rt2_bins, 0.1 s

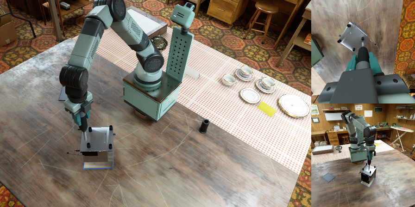R 486 3 378, 0 0 -100, 100 2 0, 35. Camera 862 542 1198, -58 -33 -75, -59 80 10

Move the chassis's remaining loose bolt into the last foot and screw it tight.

0 128 131 128 128 128 128 254
